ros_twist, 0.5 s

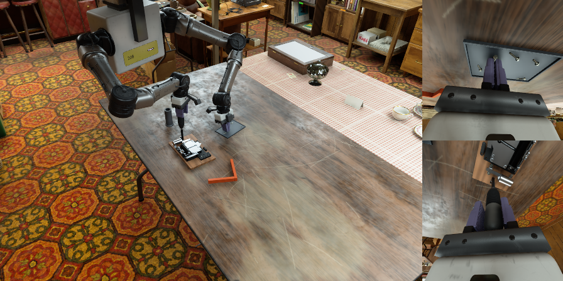R 365 -10 188, -1 -1 -100, 32 -95 1, 32. L 464 208 19, 20 -2 -98, 8 100 0, 2. Base. Camera 1413 -909 1083, -54 57 -62, 74 68 -2

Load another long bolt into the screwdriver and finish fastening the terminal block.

right_twist: {linear: {x: 0.000, y: 0.000, z: -0.001}, angular: {x: 0.00, y: 0.00, z: 0.00}}
right_gripper: {position: 0.000}
left_twist: {linear: {x: 0.000, y: -0.012, z: 0.091}, angular: {x: -0.24, y: 0.13, z: 0.15}}
left_gripper: {position: 0.000}
cmd_vel: {linear: {x: 0.000, y: 0.000}, angular: {z: 0.000}}
